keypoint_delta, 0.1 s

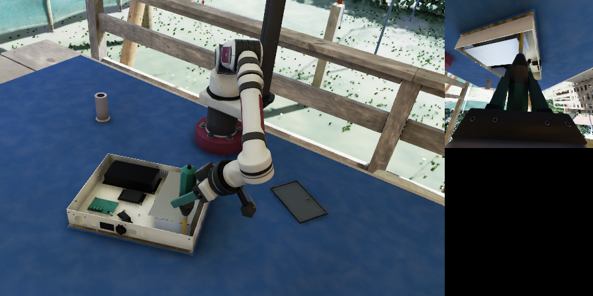R -30 626 666, -55 74 38, -56 2 -83, 34. Camera 768, 6 58 81, 100 -9 0

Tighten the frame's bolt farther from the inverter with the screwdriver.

R500500500481500473519499529
